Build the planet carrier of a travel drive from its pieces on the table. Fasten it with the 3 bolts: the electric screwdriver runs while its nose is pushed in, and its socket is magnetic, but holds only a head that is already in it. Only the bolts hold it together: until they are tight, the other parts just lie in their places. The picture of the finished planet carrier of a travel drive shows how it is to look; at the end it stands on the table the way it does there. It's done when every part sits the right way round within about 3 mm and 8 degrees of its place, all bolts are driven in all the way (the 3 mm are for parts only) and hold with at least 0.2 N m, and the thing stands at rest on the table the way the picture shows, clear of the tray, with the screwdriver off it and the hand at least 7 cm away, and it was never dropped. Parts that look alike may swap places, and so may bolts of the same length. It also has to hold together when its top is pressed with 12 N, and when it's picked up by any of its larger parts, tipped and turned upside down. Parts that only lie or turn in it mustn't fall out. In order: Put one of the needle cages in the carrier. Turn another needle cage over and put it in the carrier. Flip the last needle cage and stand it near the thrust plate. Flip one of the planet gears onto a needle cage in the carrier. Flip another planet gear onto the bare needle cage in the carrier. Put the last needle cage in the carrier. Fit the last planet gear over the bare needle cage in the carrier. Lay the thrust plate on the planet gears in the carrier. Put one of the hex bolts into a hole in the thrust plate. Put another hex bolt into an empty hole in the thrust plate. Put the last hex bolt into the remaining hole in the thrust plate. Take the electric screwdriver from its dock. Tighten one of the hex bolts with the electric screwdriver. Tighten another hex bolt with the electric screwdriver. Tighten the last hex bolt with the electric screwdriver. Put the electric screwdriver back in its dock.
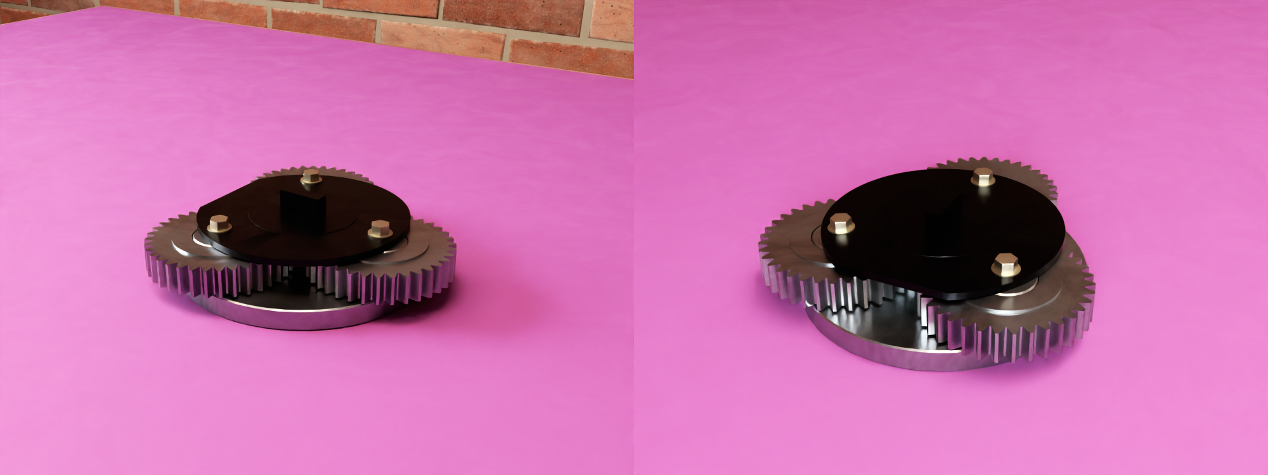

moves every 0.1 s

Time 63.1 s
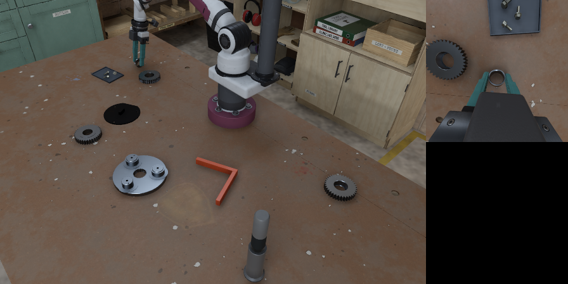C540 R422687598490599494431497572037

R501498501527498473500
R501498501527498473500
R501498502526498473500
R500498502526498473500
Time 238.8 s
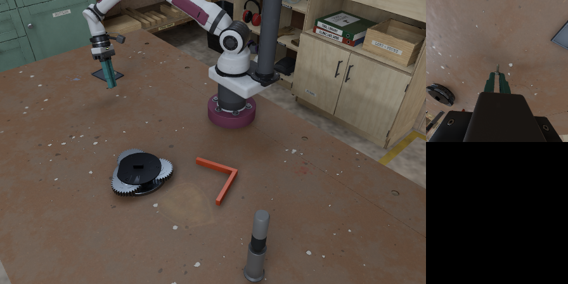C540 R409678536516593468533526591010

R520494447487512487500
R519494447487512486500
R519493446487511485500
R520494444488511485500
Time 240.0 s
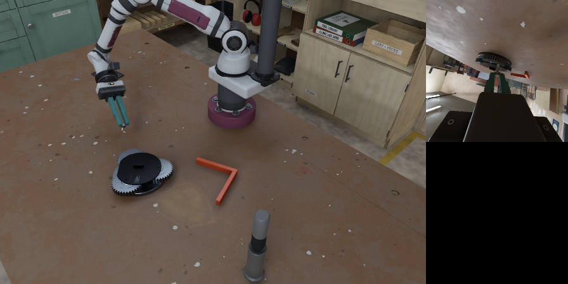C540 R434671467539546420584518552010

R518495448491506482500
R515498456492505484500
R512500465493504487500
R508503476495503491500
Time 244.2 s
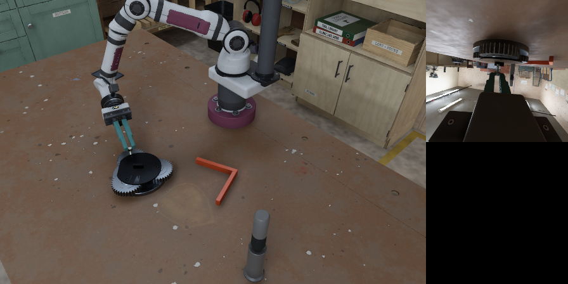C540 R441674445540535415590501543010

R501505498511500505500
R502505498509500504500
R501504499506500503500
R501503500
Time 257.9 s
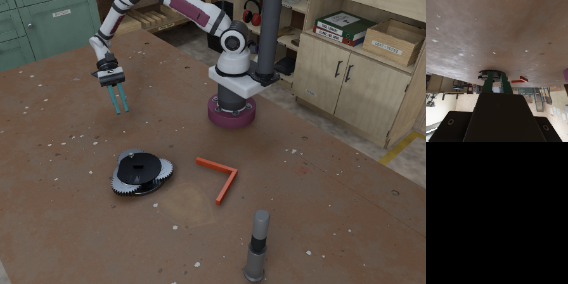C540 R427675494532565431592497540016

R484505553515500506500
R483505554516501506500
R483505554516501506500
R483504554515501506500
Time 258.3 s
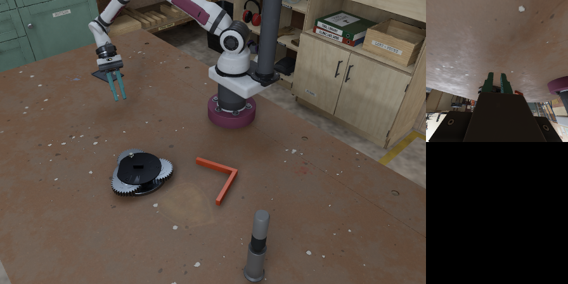C540 R421677515525580446592497538016

R483503554515501506500
R482503553515501507500
R480503553516501507500
R480503554516501507500
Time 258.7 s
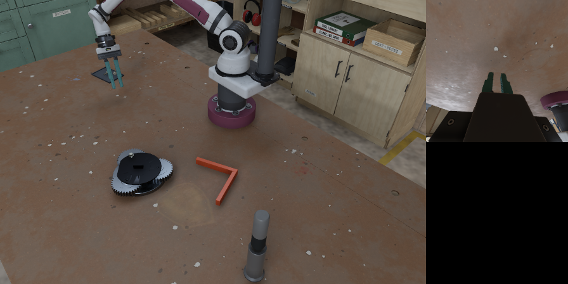C540 R415677535518590460593497536016

R481503554516501507500
R483503555515501507500
R484503555515502507500
R485504554515502507500
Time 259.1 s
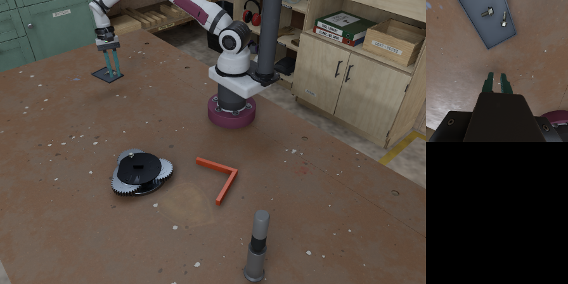C540 R407678560508598482594498534016

R485506549514501507500
R486507541512501506500
R488507530509501504500
R492506519506500503500
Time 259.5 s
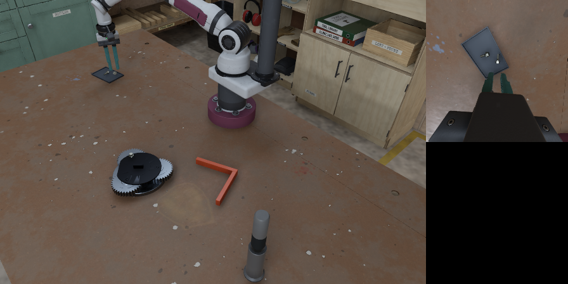C540 R402681576501600497595500532016

R496505509
R498503503
hold
hold
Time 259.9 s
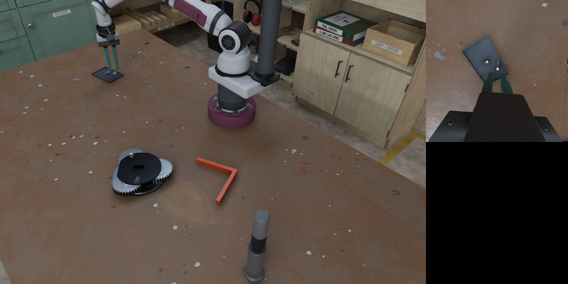C540 R401682579500600500595500532016

hold
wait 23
R500501500500501500500
R500502500
R500503501
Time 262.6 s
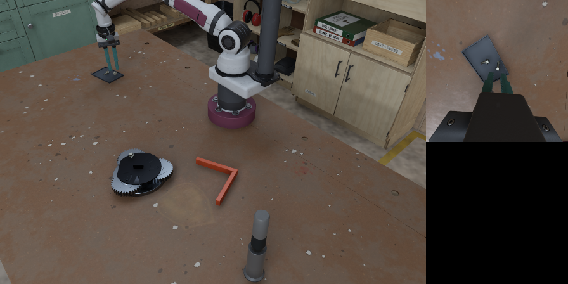C540 R401683579500600500595500531016

R501505501500501500500
R501507500500502500500
R500508499
R499508499500501500500
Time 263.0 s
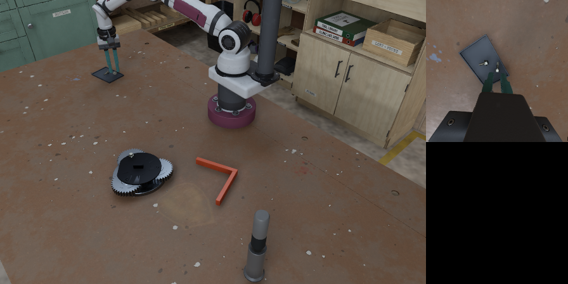C540 R401685579500600500595500530016

R499508500
R499507500
R500506500
R500505501
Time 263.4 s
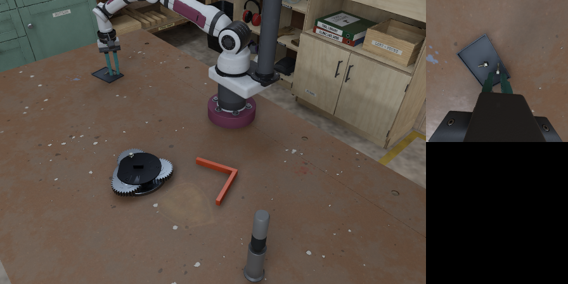C540 R401688579500600500596500529016

R500503501
hold
R500500500500500500484
hold
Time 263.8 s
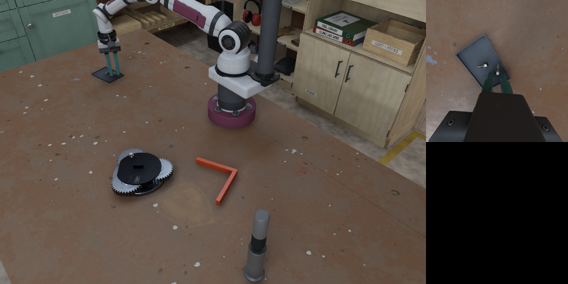C540 R401689579500600500596500529016

hold
hold
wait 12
R500497500
R500493499
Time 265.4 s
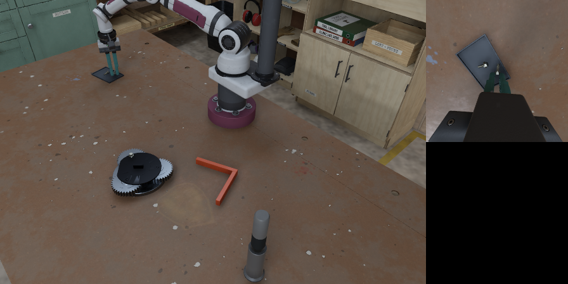C540 R401688579500600500596500529010

R500486496501498499500
R502481489501494497500
R504480478502489493500
R506484468503483490500
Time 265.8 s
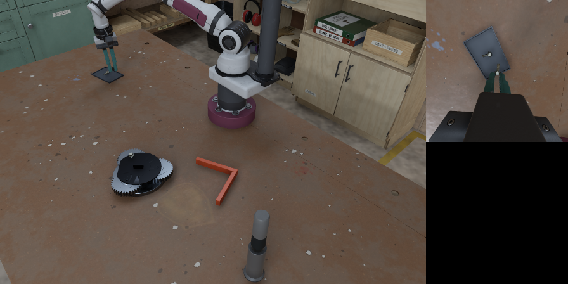C540 R401682574503600502593496537010

R509490456505477487500
R512494450506473485500
R515496447507470484500
R517496448507469483500
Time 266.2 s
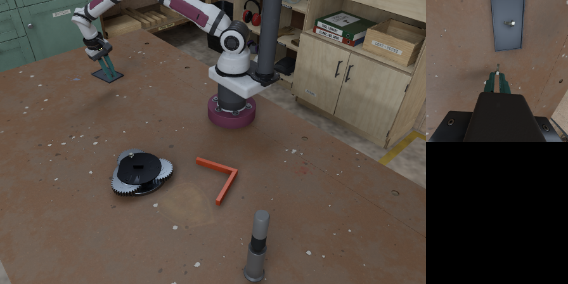C540 R406678552521596518567473569010

R518496449508467482500
R520496451509465482500
R520496452511462482500
R520496454512460482500
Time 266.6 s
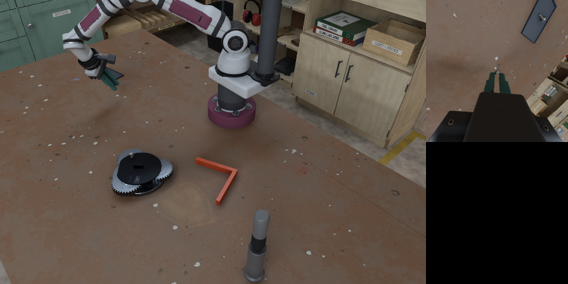C540 R412677534528587540524453585010

R518496456513460482500
R516496457514460483500
R515497458515459484500
R514497459516459485500
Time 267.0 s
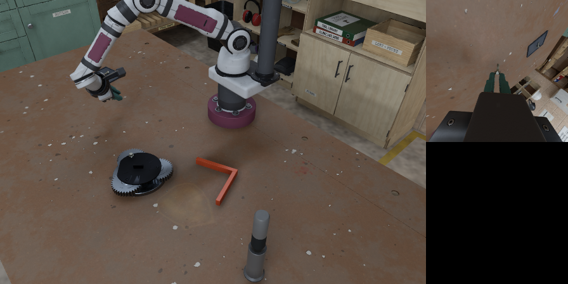C540 R420675514511568572457438565010

R513496459516459486500
R512495458516459487500
R510495458517459488500
R509496456518459489500
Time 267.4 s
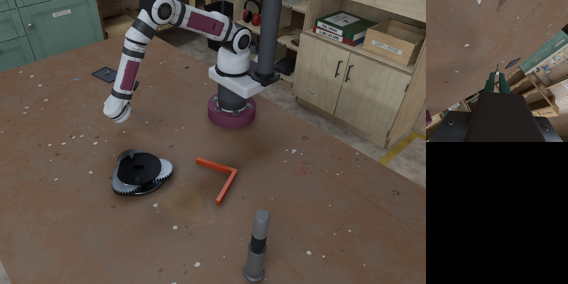C540 R424674499479552583424438520010

R509496454519459490500
R511496452519459491500
R512497449518459492500
R516498447518460494500
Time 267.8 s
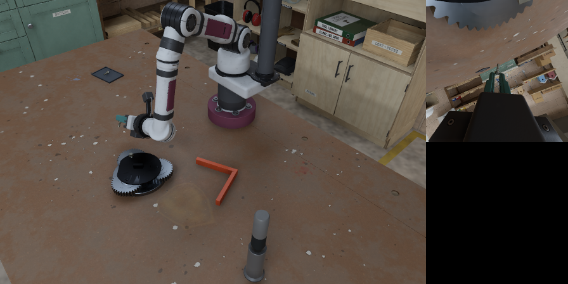C540 R429672479438536570423452457010

R522498447518461495500
R527498448518462496500
R530498450517463497500
R533497451517464498500
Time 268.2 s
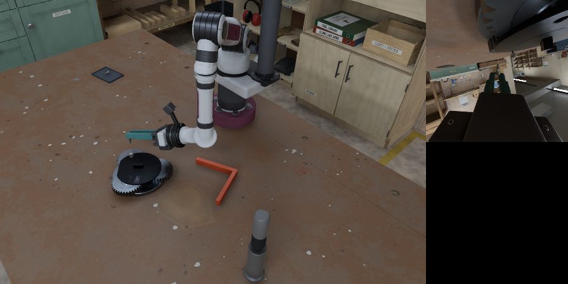C540 R441671455408526530464476410010

R537497453516465499500
R540497457515467500500
R538499464513471500500
R531500472510476500500
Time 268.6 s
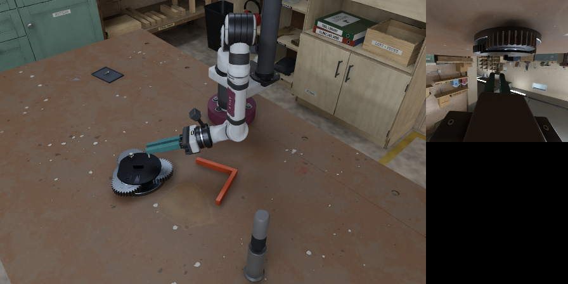C540 R456670440403524496503494400010

R520503482507484500500
R511505490504491500500
R504506496
hold
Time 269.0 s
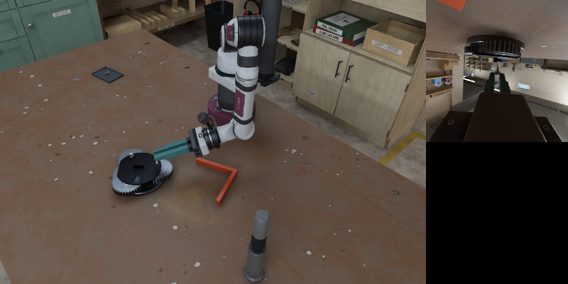C540 R462672434405524482519501402010

R500502500
hold
hold
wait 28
R500501499501500498500
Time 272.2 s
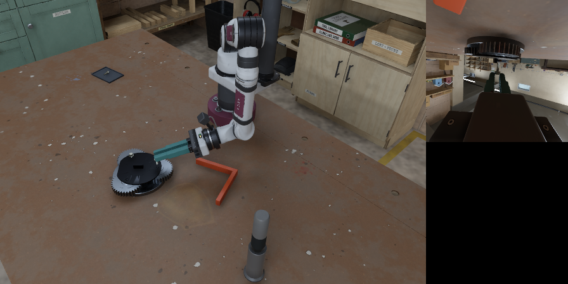C540 R462672434405524482518501402010

R500503499501500495500
R499504499502500491500
R498505499502500489500
R497505499502500488500
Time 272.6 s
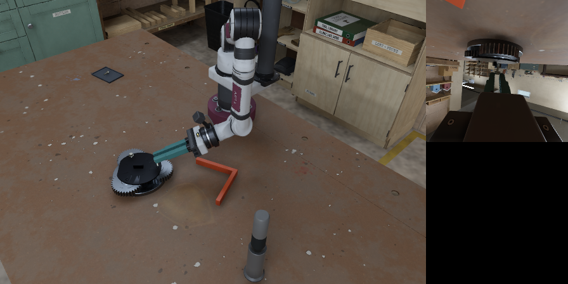C540 R461674434408535483518501402010

R497505500502500488500
R498504500502500490500
R499503500501500493500
R499503500
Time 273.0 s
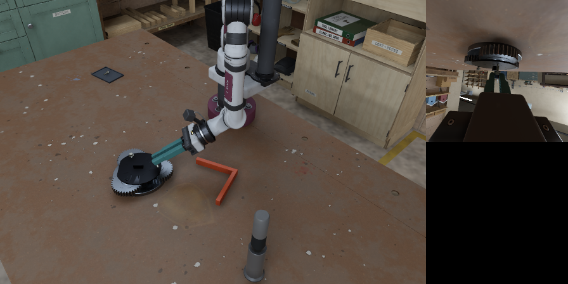C540 R460676434414548484519501402010

R499502500
R499502500
hold
R499501500
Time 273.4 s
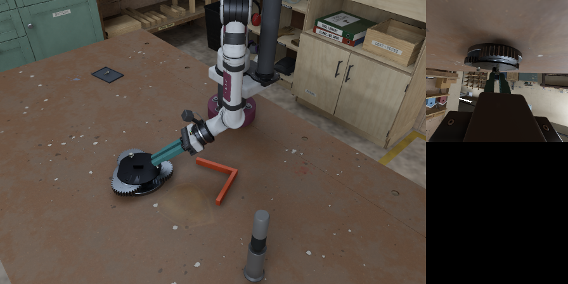C540 R460676434414548484519501402010

hold
hold
R500500500500500502500
R501500500499500506500
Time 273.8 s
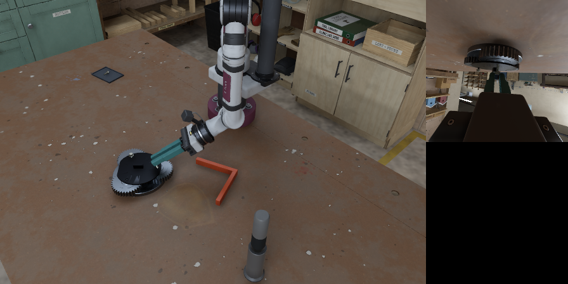C540 R460676434414548484519501402010

R502500500498500510500
R503499500498500512500
R503499500498500512500
R503500500498500511500
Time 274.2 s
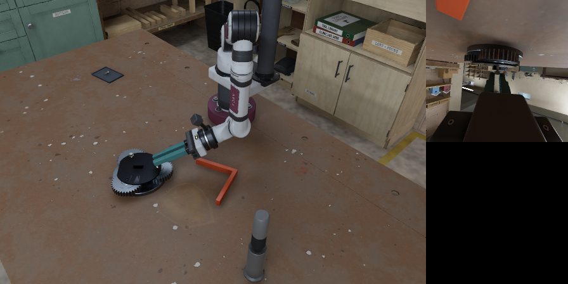C540 R461676434407533483518501402010

R503501500498500510500
hold
R502501500499500502500
hold
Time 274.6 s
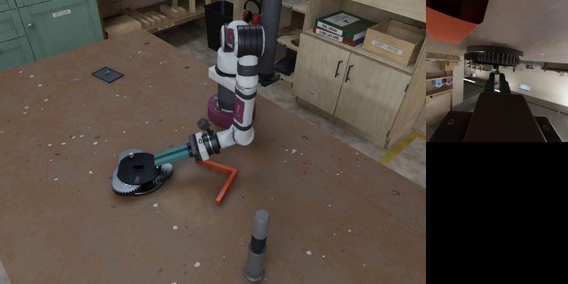C540 R462677434404524483518501402010

hold
hold
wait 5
R500502499
R500503500
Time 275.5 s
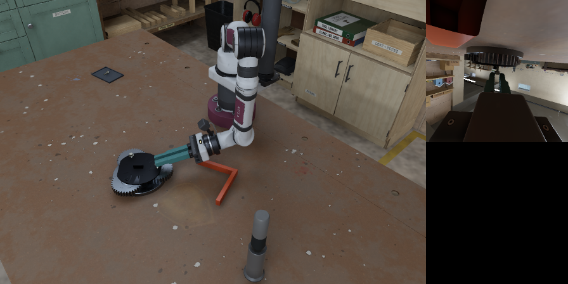C540 R462677434404524483518501402010

R501504500
R500504500
R500503500
R500502501
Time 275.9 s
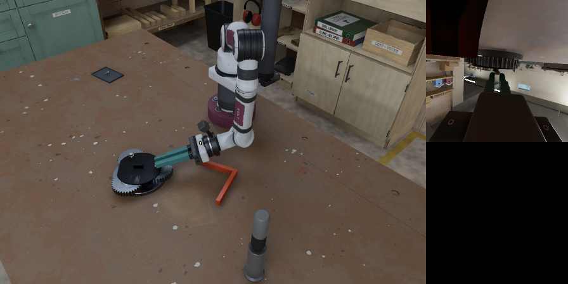C540 R462678434405524483518501402010

hold
hold
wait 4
R500500500500500500514
R500500500500500500510
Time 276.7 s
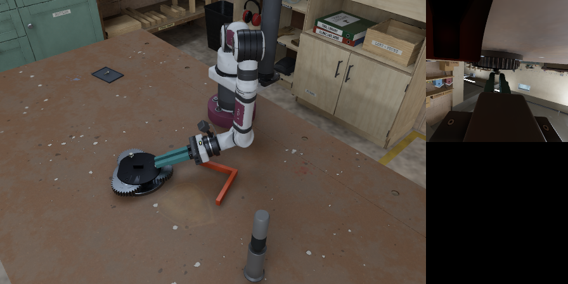C540 R461679434405524483518501402017

hold
hold
hold
R500497500
R500494500500500500506
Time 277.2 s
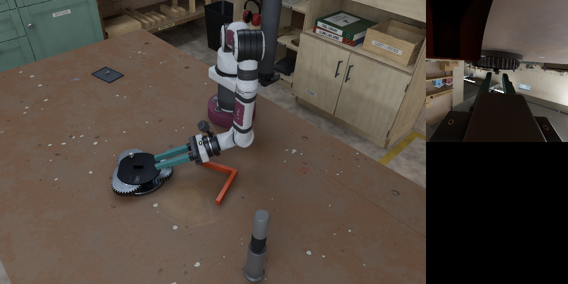C540 R461679434405524483518501402024

R500490500
R500487499
R500487499
R500490500
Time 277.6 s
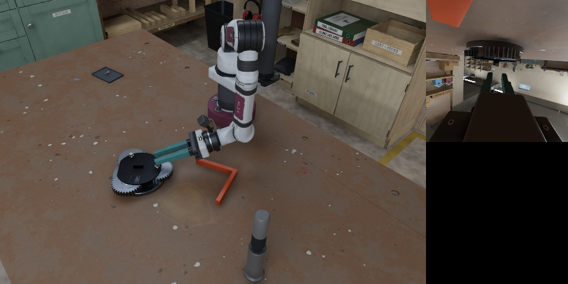C540 R462674434405524482518501402020

R500494500
hold
R500500500
hold
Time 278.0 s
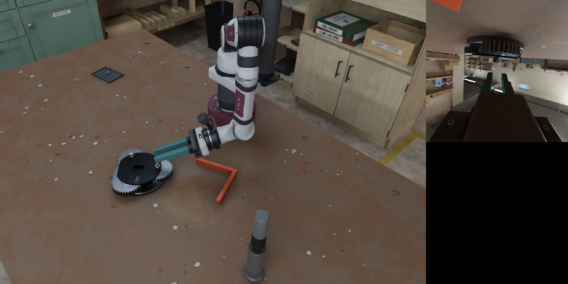C540 R462672434405524483518501402020

hold
hold
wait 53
R497500502500502500503
R491500505500505500500
